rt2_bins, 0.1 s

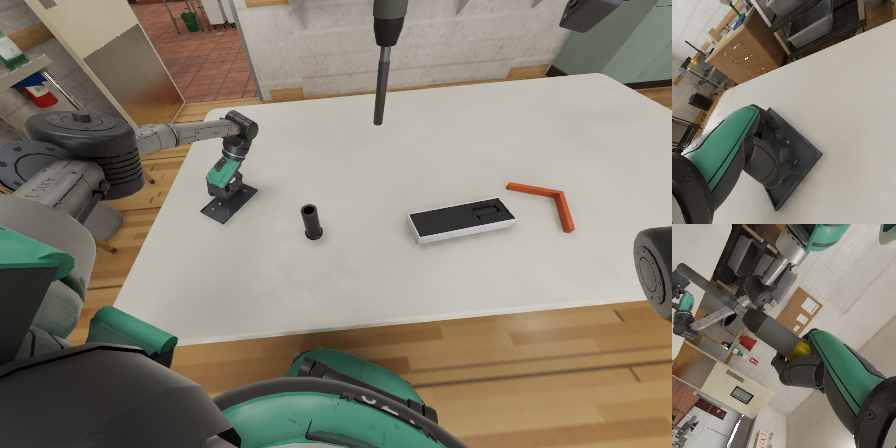R 442 126 509, 56 82 -11, -83 56 -7, 0, tips 35 65 101, 19 35 71, 6 34 71, -9 31 66, -22 30 63. L 474 522 1, -3 1 -100, 85 -52 -4, 4, tips 18 -33 106, 18 -61 108, 6 -43 74, -10 -40 66, -21 -39 60. Base. Head 20 46. Camera 140 28 499, 53 24 -81, 34 -94 -5

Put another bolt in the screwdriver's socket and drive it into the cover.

0 128 128 128 128 128 128 255 128 128 128 128 128 128 128 128 128 128 128 128 128 128 128 128 128 127 128 128 128 243 128 128 128 128 128 128 128 128 128 128 128 128 128 128 128 128 128 128 128 128
